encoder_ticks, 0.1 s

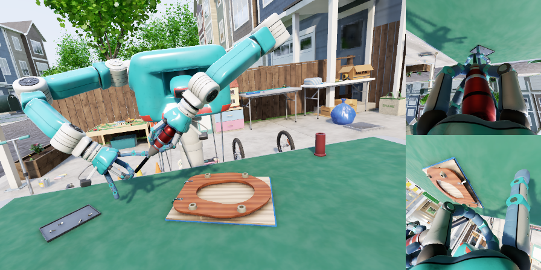R joints 59 66 -84 99 -50 41 8, 410 -200 114, -7 70 -71, -99 -10 0, 0, tips 0 -5 110, 87 0 116, 0 5 110, -84 0 117. L joints 96 26 -104 87 -33 25 71, 423 -102 209, -12 -71 -70, 82 33 -47, 28, tips 0 24 122, 17 0 122, 0 -17 122, -24 0 122. Torso joints 487. Base. Camera 1055 -23 382, -96 8 -25, 12 99 -12
2718,2799,1090,3176,1483,2519,2138,0,0,-5,110,87,0,116,0,5,110,-84,0,117,3144,2344,867,3034,1668,2331,2852,28,0,24,122,17,0,122,0,-17,122,-24,0,122,487,0,0,2048

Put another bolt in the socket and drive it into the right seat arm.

2718,2799,1090,3176,1483,2518,2138,0,0,-3,109,89,0,115,0,1,107,-84,0,117,3142,2338,866,3029,1667,2330,2851,13,0,-5,104,-18,5,96,-1,18,95,17,4,89,487,0,0,2048
